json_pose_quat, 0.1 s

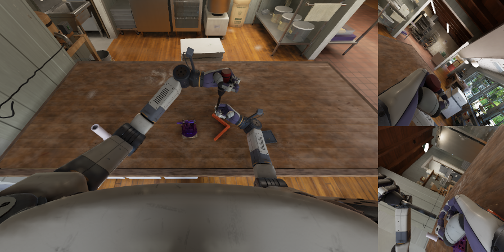R 527 -132 151, -24 93 27, 97 25 -1, 0, tips 18 38 106, 19 51 108, 7 43 71, -10 40 63, -21 40 57. L 479 -179 349, -75 -66 1, -66 75 -4, 0, tips 16 -24 123, 20 -33 118, 6 -42 77, -10 -39 76, -22 -36 73. Base. Head 0 58. Camera 119 0 657, 53 0 -85, 0 -100 0
{"right": {"position": [0.527, -0.132, 0.151], "rotation": [0.634, -0.372, -0.474, -0.485], "gripper": 0.000, "thumb": [0.018, 0.038, 0.106], "index": [0.019, 0.051, 0.108], "middle": [0.007, 0.043, 0.071], "ring": [-0.010, 0.040, 0.063], "little": [-0.021, 0.040, 0.057]}, "left": {"position": [0.479, -0.179, 0.349], "rotation": [0.660, 0.235, -0.664, 0.261], "gripper": 0.000, "thumb": [0.016, -0.024, 0.123], "index": [0.020, -0.033, 0.118], "middle": [0.006, -0.042, 0.077], "ring": [-0.010, -0.039, 0.076], "little": [-0.022, -0.036, 0.073]}, "base": [0.000, 0.000, 0.000], "head": [0.002, 1.013]}

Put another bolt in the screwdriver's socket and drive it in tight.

{"right": {"position": [0.527, -0.133, 0.151], "rotation": [0.629, -0.374, -0.473, -0.491], "thumb": [0.018, 0.039, 0.106], "index": [0.019, 0.050, 0.107], "middle": [0.006, 0.044, 0.070]}, "left": {"position": [0.478, -0.179, 0.350], "rotation": [0.657, 0.236, -0.666, 0.261], "thumb": [0.018, -0.032, 0.122], "index": [0.023, -0.022, 0.110], "middle": [0.006, -0.043, 0.073], "ring": [-0.010, -0.041, 0.066], "little": [-0.021, -0.039, 0.059]}, "head": [0.004, 1.013]}
